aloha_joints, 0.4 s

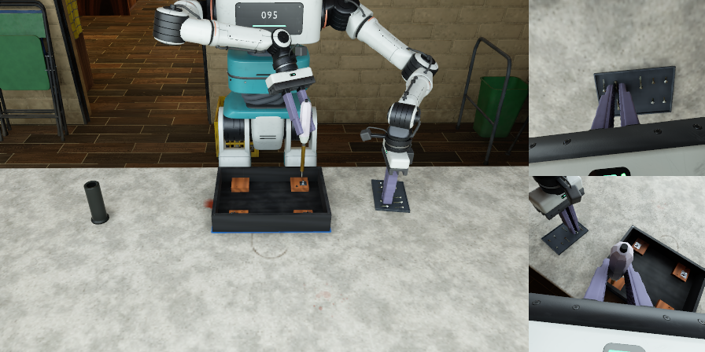R joints 98 7 -102 118 -129 76 -86, 422 97 194, 57 29 -77, 45 -89 0, 28. L joints 54 46 -59 80 66 -89 113, 512 332 20, 0 0 -100, -100 8 0, 10. Torso joints 356. Base. Camera 1538 -31 781, -83 1 -56, 1 100 0
[0.936, 0.811, -1.035, 1.405, 1.145, -1.546, 1.974, 0.08, 1.717, 0.119, -1.776, 2.066, -2.248, 1.321, -1.505, 0.22, 0.356, 0.000, 0.000, 0.000]

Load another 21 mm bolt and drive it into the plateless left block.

[0.931, 0.807, -1.036, 1.399, 1.140, -1.539, 1.973, 0.00, 1.707, 0.116, -1.787, 2.066, -2.264, 1.319, -1.498, 0.00, 0.356, 0.000, 0.000, 0.000]
